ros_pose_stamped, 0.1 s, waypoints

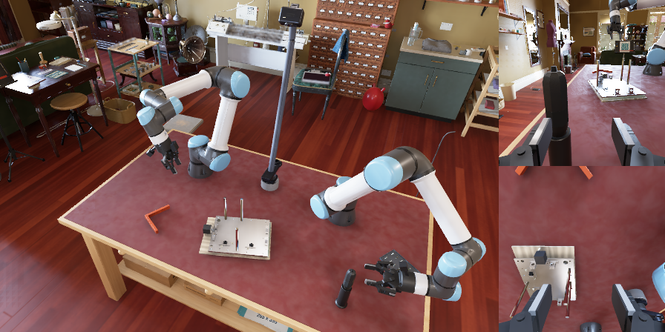R 395 -325 302, -12 32 -94, -94 -34 0, 62. L 492 600 169, 18 -98 -5, -98 -18 0, 62. Camera 1371 488 1252, -72 -33 -61, -42 91 2
right_pose: {position: {x: 0.3947, y: -0.3251, z: 0.3019}, orientation: {x: -0.806, y: 0.566, z: 0.142, w: 0.099}}
right_gripper: {position: 0.0622}
left_pose: {position: {x: 0.4925, y: 0.6004, z: 0.1695}, orientation: {x: 0.555, y: -0.463, z: 0.531, w: 0.441}}
left_gripper: {position: 0.0615}

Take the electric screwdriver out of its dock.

right_pose: {position: {x: 0.3947, y: -0.3252, z: 0.3018}, orientation: {x: -0.806, y: 0.566, z: 0.142, w: 0.098}}
left_pose: {position: {x: 0.5210, y: 0.5949, z: 0.1614}, orientation: {x: 0.563, y: -0.431, z: 0.561, w: 0.428}}
